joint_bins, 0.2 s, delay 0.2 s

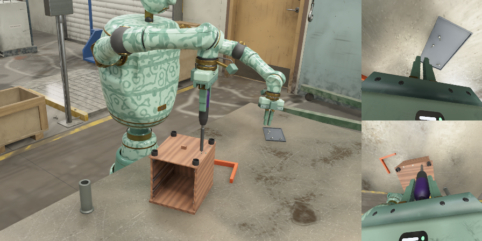R joints 122 31 -112 54 -108 117 -39, 606 -304 379, 0 0 -100, 34 -94 0, 31. L joints 72 58 -82 81 -116 83 130, 508 369 72, 1 -18 -98, 73 67 -11, 8. Torso joints 322. Base. Camera 1248 -1213 809, -58 71 -40, 77 64 3

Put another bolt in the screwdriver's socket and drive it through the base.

130 128 128 128 128 130 127 48 133 127 118 122 124 126 157 21 125 128 128 128
